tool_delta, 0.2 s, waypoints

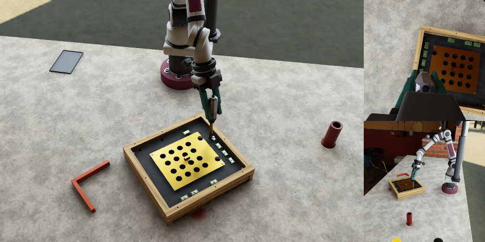R 98 790 766, 21 94 -27, -81 1 -59, 29. Camera 966, 0 73 68, 100 0 0

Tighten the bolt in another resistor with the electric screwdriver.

R501500493500500500471
